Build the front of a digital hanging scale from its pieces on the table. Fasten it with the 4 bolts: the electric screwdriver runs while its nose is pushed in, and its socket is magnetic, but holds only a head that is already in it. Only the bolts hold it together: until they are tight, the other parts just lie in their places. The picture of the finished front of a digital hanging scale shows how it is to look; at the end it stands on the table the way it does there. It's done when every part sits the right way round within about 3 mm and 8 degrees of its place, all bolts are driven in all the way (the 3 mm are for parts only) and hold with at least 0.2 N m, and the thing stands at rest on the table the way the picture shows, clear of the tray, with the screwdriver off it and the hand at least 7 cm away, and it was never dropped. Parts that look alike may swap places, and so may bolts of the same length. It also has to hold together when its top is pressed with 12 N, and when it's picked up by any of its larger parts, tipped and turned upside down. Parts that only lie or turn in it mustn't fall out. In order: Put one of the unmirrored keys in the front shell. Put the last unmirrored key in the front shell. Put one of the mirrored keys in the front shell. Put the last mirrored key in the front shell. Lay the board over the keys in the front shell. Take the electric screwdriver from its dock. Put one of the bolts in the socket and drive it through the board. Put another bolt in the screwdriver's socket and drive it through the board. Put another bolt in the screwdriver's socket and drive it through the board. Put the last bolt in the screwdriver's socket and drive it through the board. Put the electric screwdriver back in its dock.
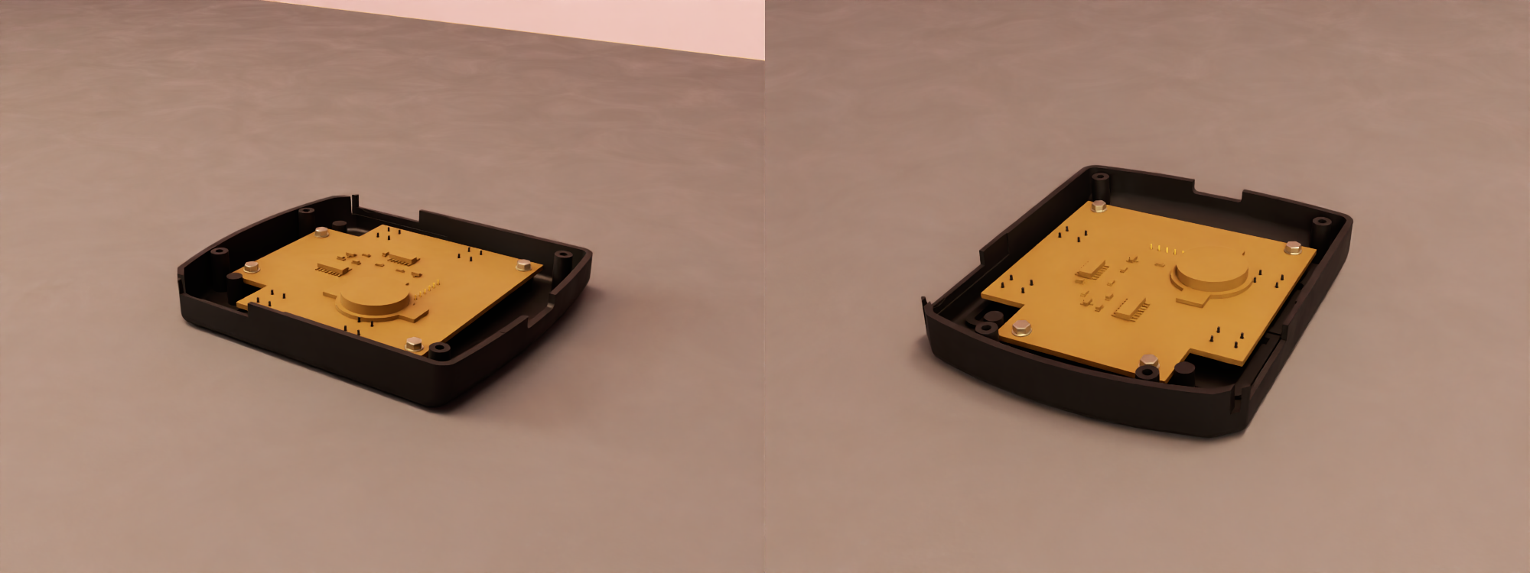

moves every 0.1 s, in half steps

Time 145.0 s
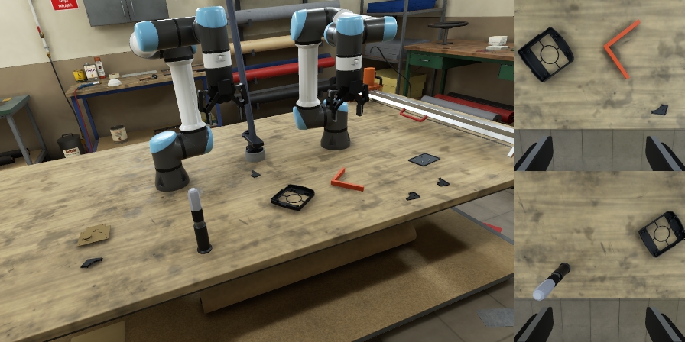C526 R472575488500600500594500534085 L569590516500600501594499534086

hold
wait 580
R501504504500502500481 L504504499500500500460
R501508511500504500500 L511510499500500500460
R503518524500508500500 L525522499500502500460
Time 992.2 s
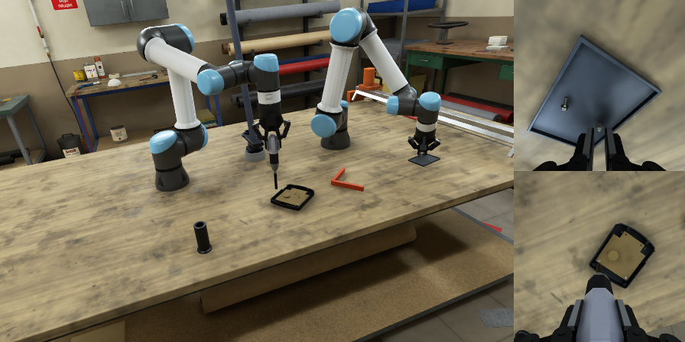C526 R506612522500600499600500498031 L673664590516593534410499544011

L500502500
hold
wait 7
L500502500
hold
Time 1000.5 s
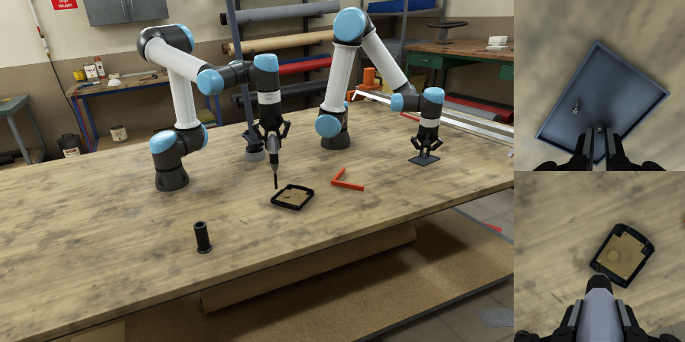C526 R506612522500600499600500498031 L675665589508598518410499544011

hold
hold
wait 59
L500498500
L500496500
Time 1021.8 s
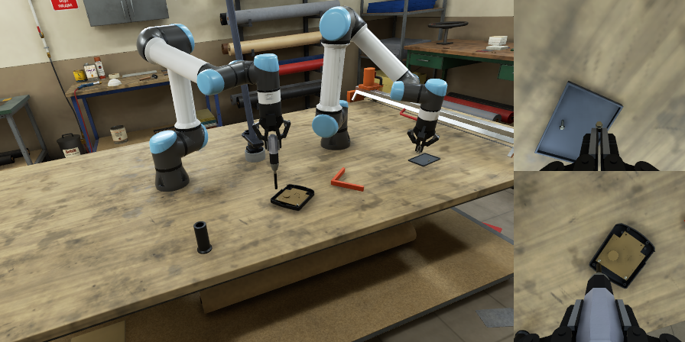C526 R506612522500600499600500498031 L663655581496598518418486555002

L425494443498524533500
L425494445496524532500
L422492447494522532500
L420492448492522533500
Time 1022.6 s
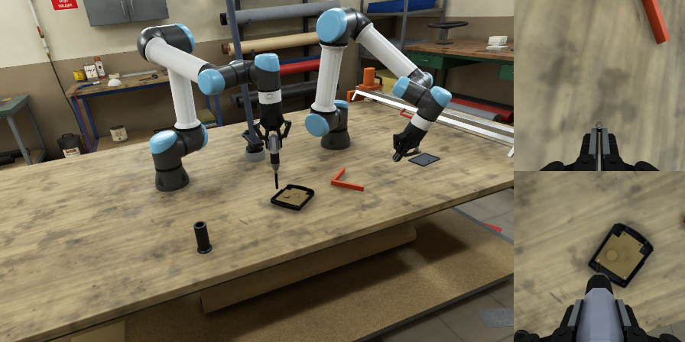C526 R508611522500600499600499498031 L630652558459590517453463580002

R537496495500502500500 L421500444488520532500
R557494492 L419504444486518533500
R576492490500504500500 L420506442484518533500
R592492487503504499500 L422506440482518532500
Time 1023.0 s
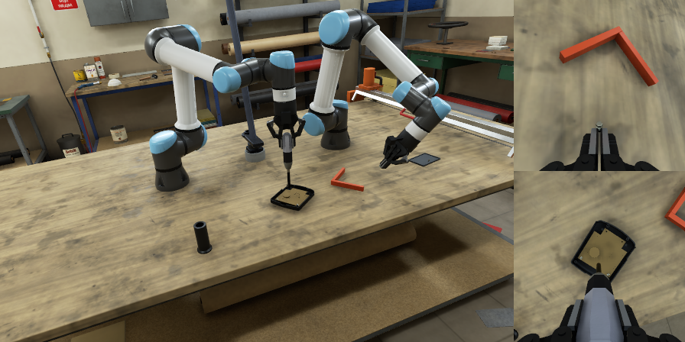C526 R519610520500600499600500496031 L615652547444581516471463588002

R598490488503504499500 L422508440482516532500
R598488486501506498500 L424508441480514531500
R598488486 L424508441480514531500
R595490483500504500500 L423508438478514531500
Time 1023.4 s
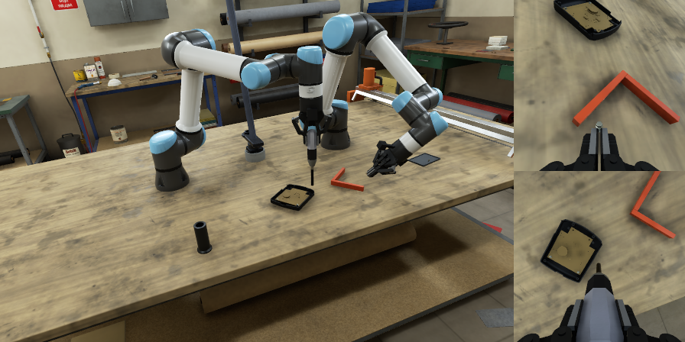C526 R543608517500600500600500492031 L596654533428568513492473596002

R584492484500504500500 L422510440478514531500
R571494488501504498500 L421512444479512529500
R550496493 L423512445476510530500
R531496495501502498500 L424512447476508530500
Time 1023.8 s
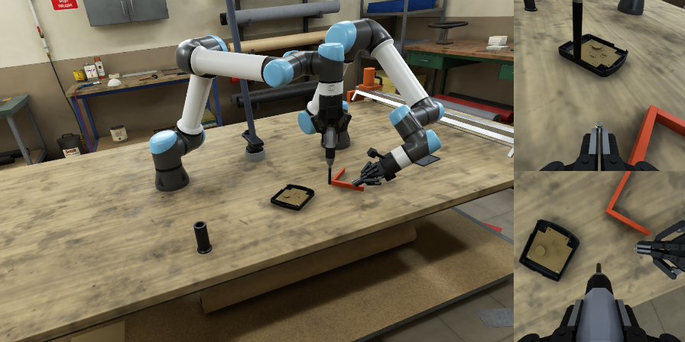C526 R556607515500600500599500490031 L579656521416553511506488599002

R514496496 L431510460480506525500
R504498499 L437508472484504518500
L442504484490502512500
L442504492
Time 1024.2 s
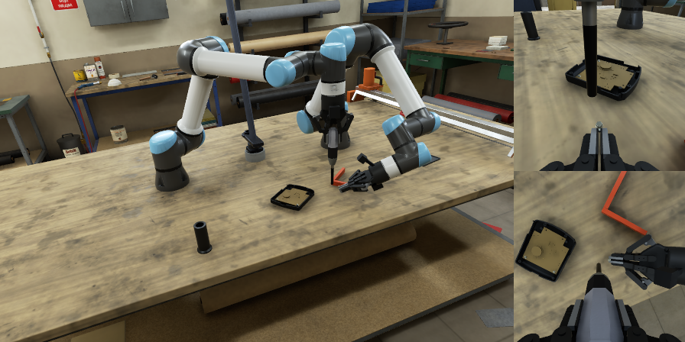C526 R557607515501600500599499489031 L566657516411544509510499600002

L453502498497498501500
L468500501
L485500500
hold
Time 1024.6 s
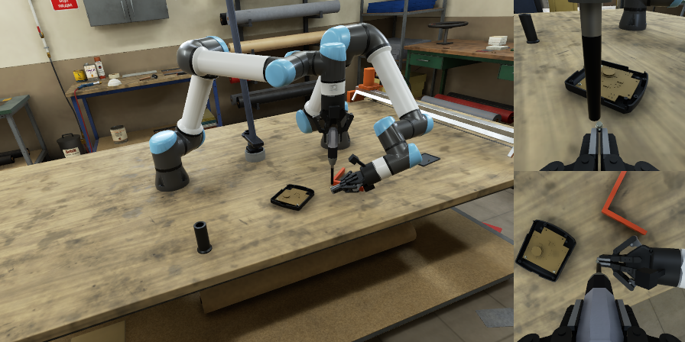C526 R557607515501600500599499489031 L560657516411544508509499600002

L500500500
L500500500
hold
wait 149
R499504502
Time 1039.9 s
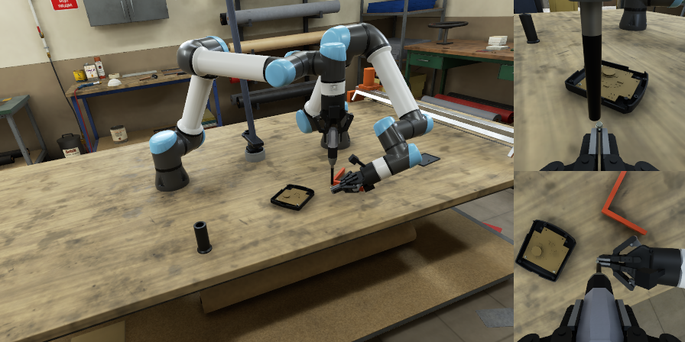C526 R557607515501600500599499489031 L560657516411544508509499600002

R496508505
R496512507500502500500
R496510507
R497510503
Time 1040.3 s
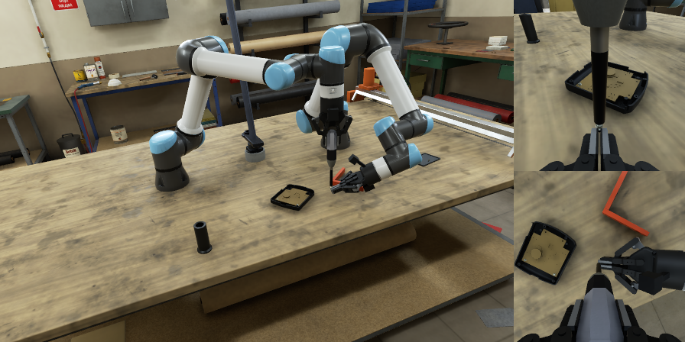C526 R557610516501600500599499488031 L560657516411544508509499600002

R498504499 L500498500
R498502499
hold
hold
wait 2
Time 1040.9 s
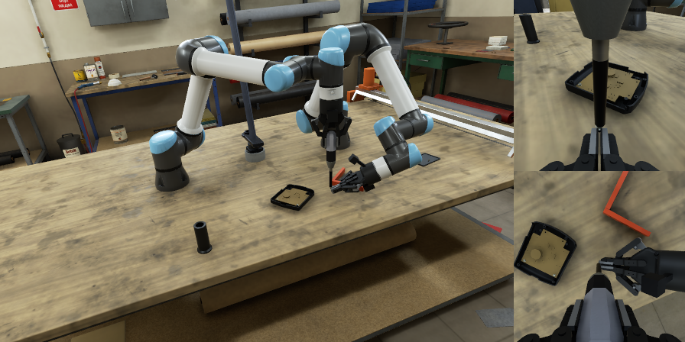C526 R556611516501600500599499489031 L560657516411544508509499600002

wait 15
R501498498
R501500498
R501502498
hold
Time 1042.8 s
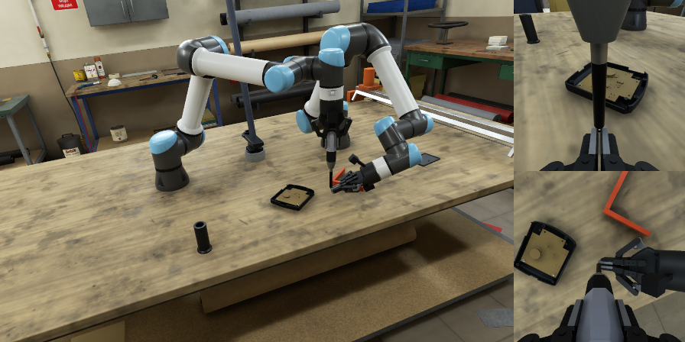C526 R556611515501600500599499489031 L560657516411544508509499600002

R500502500
hold
R500500500
R500500500
R500502500
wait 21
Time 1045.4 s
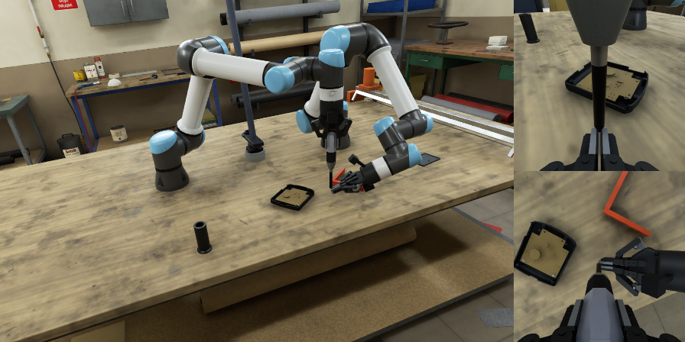C526 R556612516501600500599500489031 L560657516411544508509499600002

hold
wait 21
L500500500500500500514
L500500500500500500508
hold
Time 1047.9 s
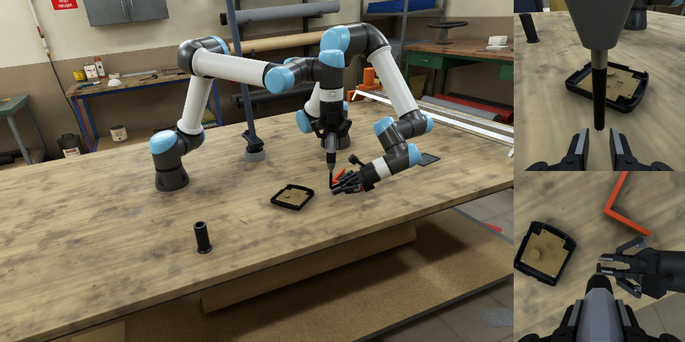C526 R556613516500600500599500489031 L560657516411544508509499600018

hold
hold
hold
hold
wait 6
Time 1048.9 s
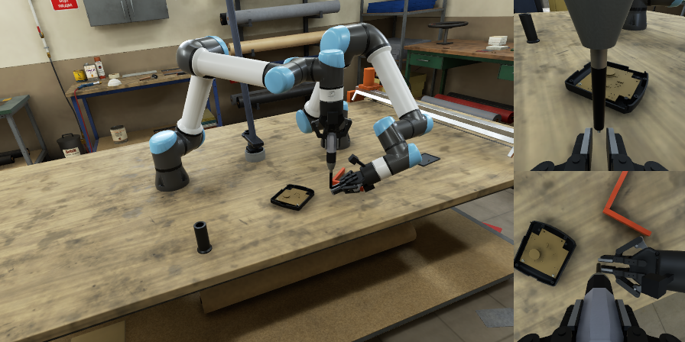C526 R556612515501600500599499489031 L560657516411544508509499600014

hold
hold
hold
hold
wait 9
